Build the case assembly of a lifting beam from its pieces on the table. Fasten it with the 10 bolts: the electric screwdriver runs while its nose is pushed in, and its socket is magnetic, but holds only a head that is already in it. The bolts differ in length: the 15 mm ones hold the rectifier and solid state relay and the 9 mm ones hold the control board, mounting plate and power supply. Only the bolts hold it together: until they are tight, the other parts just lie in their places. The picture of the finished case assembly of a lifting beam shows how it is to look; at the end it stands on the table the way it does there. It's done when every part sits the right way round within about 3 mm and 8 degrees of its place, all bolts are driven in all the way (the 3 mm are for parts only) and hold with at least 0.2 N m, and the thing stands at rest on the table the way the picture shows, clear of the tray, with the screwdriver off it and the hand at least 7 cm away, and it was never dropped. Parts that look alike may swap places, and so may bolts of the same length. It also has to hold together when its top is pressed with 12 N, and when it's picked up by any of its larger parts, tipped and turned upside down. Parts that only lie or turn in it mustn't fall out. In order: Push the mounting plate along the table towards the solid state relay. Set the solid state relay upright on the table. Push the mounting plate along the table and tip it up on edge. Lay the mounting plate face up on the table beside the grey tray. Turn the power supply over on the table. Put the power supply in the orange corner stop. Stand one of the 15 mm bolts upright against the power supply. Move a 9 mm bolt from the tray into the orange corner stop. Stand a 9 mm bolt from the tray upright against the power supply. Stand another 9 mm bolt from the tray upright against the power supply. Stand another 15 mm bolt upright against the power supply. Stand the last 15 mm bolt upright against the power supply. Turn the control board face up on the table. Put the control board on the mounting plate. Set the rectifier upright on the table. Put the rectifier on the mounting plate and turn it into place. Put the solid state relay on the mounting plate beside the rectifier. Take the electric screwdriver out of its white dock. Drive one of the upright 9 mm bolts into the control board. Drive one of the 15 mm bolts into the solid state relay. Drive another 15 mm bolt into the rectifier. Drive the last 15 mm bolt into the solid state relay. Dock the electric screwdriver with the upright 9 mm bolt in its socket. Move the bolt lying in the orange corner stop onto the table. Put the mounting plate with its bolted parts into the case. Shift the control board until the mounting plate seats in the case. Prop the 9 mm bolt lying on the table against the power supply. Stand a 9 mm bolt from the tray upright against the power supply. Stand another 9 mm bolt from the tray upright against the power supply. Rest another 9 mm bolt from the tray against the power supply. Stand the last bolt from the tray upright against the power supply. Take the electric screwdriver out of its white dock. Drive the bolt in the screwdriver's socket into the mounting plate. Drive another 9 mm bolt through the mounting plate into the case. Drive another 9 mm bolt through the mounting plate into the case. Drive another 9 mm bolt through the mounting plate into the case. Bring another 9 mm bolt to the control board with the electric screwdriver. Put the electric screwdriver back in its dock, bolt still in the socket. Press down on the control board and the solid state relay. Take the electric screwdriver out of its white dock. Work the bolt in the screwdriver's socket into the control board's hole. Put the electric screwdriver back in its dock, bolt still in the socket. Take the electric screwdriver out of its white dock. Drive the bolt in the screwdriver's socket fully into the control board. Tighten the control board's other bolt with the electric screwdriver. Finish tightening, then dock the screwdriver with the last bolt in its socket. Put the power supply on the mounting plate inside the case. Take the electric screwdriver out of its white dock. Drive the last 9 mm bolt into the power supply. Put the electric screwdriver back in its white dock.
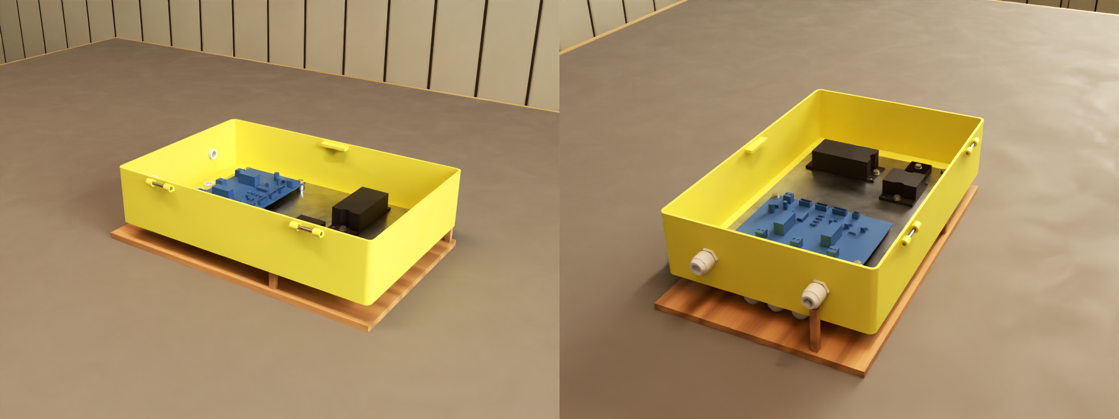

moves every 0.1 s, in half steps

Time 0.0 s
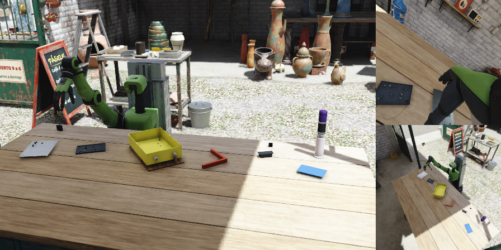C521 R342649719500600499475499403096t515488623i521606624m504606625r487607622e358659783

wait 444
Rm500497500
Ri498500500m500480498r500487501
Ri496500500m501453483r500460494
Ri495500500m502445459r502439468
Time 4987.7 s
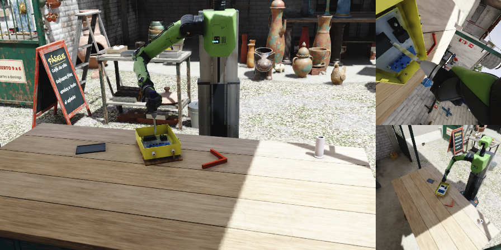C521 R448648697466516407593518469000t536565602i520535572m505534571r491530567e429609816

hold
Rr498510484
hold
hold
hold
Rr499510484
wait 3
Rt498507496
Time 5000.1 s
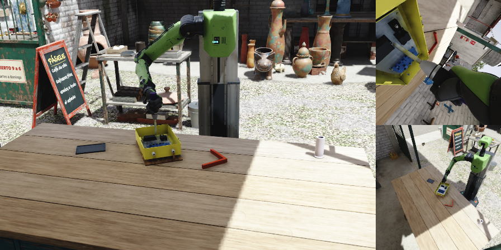C521 R448651697462516409592517465000t537565602i520535572m506534571r491530567e432613817

Rm499508485r498510484
hold
R499498503502500499500
Rm500508485r499510484
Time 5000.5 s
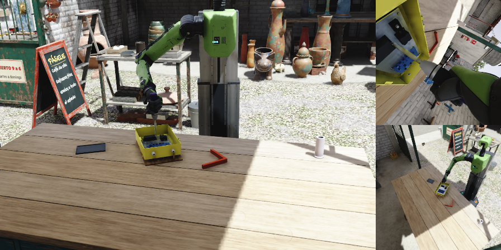C521 R447651697461516409592517464000t537565602i520535572m505534571r491530567e433614817

hold
hold
hold
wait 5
R501498502t497507496r500510484
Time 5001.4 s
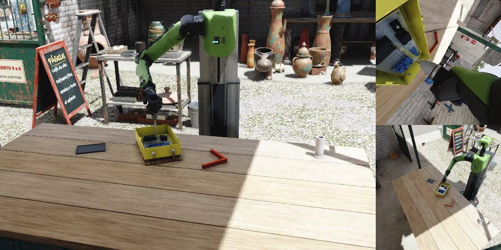C521 R447652697462516409592517464000t537565602i520535572m505534571r491530567e433613817

R501500502
R499502503m501508485
hold
hold
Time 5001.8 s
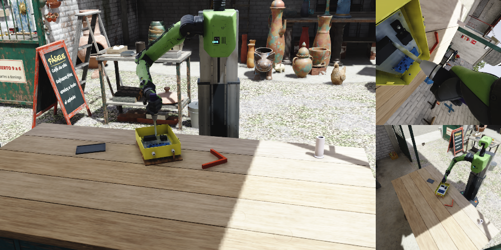C521 R447652697461516409592517464000t536565602i520535572m506534571r491530567e433614817

R501500502502502499500
R501504502m500508485r499510484
R500504500500504500500
R498504501
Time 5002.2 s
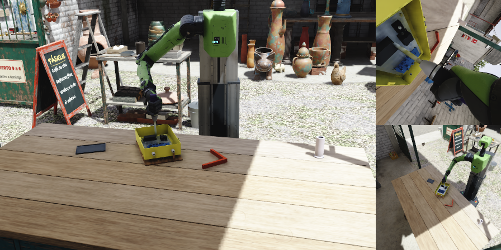C521 R447653697460515410591517462000t536565602i520535572m506534571r491530567e434615818

R501502502502502499500
hold
hold
Rt497507495
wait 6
Rt498506497
R500498500m499508485
hold
hold
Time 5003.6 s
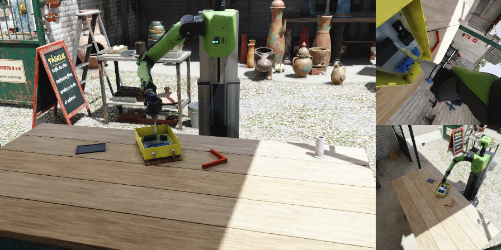C521 R447654697459516410591517462000t537565602i520535572m506534571r491530567e435616818

Rm500508485
hold
hold
hold
Rt497506496
hold
hold
Rr498510484
hold
hold
Rr499510484
hold
hold
Rt497506497
Rm501508485
hold
hold
hold
Rm500508485
Rt498506497r500510484
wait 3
Rr499510484
hold
hold
R501500502502502499500
R501502502t497507496
R501502502
R501502502500502500500
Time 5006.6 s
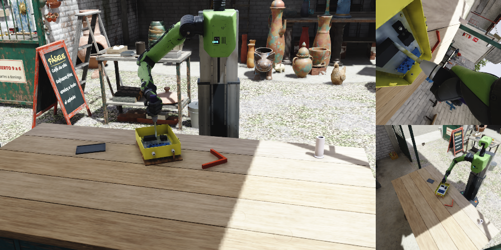C521 R447654697458516411590517461000t536565602i520535572m506534571r491530567e435617818

hold
R501500502
R501500502t497507495
R501500502502502499500
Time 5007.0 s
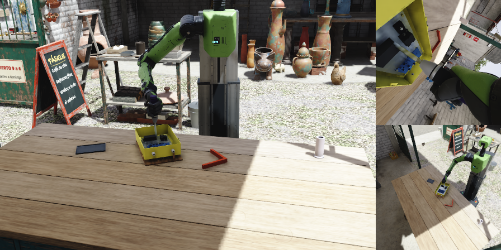C521 R447655697458515411590517460000t536565602i520535572m506534571r491530567e436618818

R500500500
Rm499508485
Rt498506496
R501498502
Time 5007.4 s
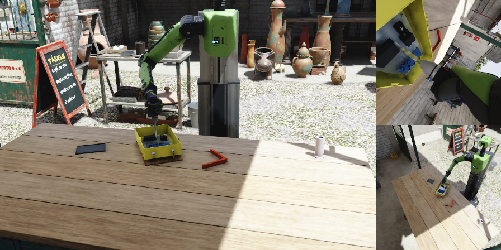C521 R446655697457516411590517459000t536566601i520535572m505534571r491530567e436618818

hold
hold
Rm500508485
hold
hold
Rt498506497
hold
hold
Rt497506497
hold
Rm501508485
hold
hold
hold
Rr498510484
hold
Rm500508485
Rr499510484
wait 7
Rt498507496
hold
Rm499508485
Rr500510484
hold
hold
hold
Rt497507495r499510484
Rm500508485
hold
hold
hold
hold
hold
Rt497506497m501508484
hold
hold
hold
hold
hold
Rm500508485
hold
hold
hold
hold
Rt498506496
hold
hold
hold
hold
hold
Rm499508485
Rt497506497
hold
Rm500508485
R498500501
R498502501502502499500
R498502501
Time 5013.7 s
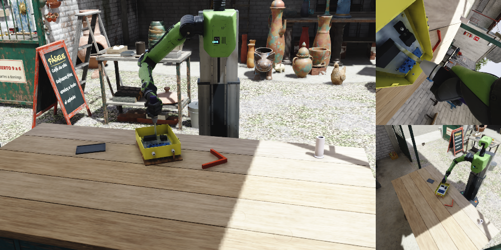C521 R446655697456516411590517459000t536565602i520535572m505534571r491530567e437618818

R498502501500502500500
R497504499500502500500
R497506499500504500500
R496508497
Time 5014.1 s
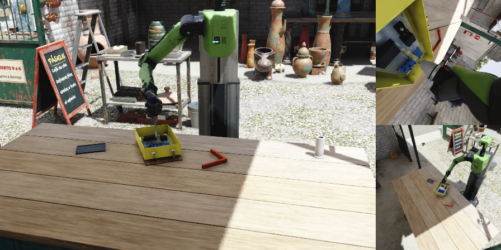C521 R446656697455516412589517458000t536565602i520535572m505534571r491530567e437619818

R496508497
R497508499
hold
hold
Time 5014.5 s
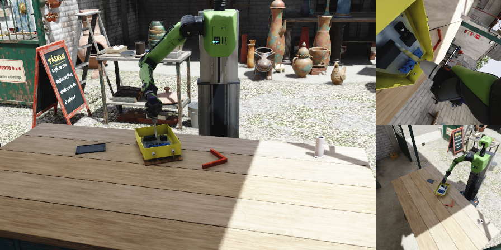C521 R446656697455517412589517457000t536565602i520535572m505534571r491530567e437619818

hold
hold
hold
Rm501508485
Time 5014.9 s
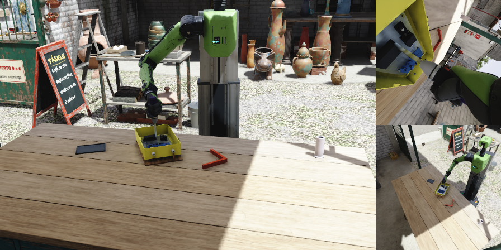C521 R446656697455517412589517457000t536565602i520535572m505534571r491530567e437619818

hold
hold
hold
R499506498501502502500m500508485r498510484
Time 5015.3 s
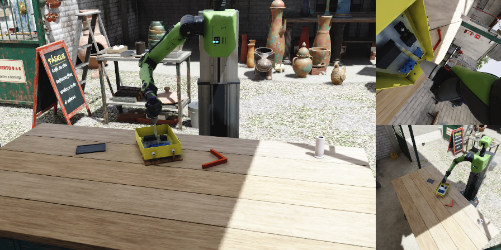C521 R446656697455517412589517457000t536565602i520535572m506534571r491530567e437619818

hold
hold
R499506498498500501500r499510484
hold
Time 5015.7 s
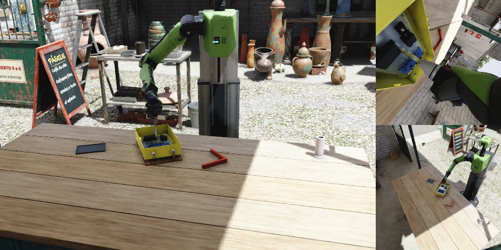C521 R446656697454517413588517457000t536565602i520535572m506534571r491530567e438620818

hold
hold
R499502498
R500498500498498501500
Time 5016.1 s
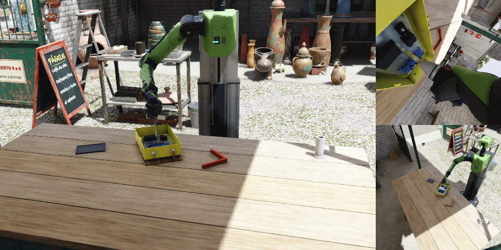C521 R446656697454517413589517457000t536565602i520535572m506534571r491530567e438620818

R503498501498496501500t498506496
R503498501r500510484
R503496501
hold
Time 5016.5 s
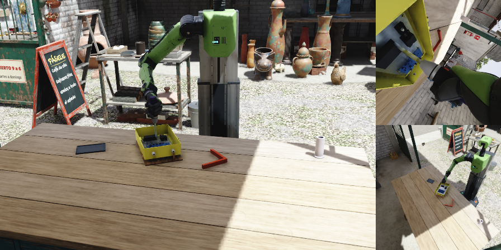C521 R446656697456516412589517458000t537565601i520535572m506534571r491530567e437619818

hold
hold
hold
Rt498506497r499510484
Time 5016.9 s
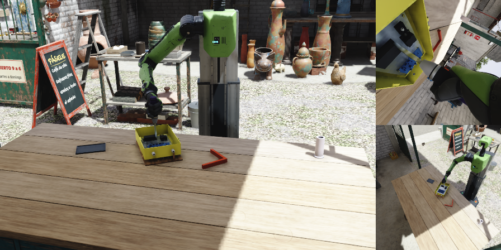C521 R446656697456516412589517458000t537565601i520535572m506534571r491530567e437619818

hold
hold
hold
hold
